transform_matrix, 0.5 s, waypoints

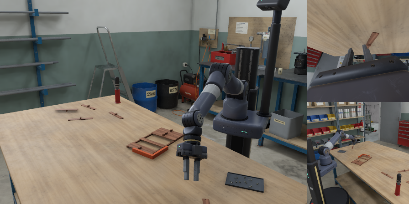R 829 26 90, 57 24 -79, -70 65 -31, 31. Base. Camera 1669 334 660, -83 -47 -30, -49 87 0
matrix: -0.436 -0.700 0.566 0.829 -0.726 0.645 0.238 0.026 -0.532 -0.307 -0.789 0.090; gripper: 0.031
base: 0.000 0.000 0.000

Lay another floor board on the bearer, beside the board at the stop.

matrix: -0.620 -0.456 0.638 0.879 -0.328 0.890 0.317 0.108 -0.713 -0.012 -0.701 0.066
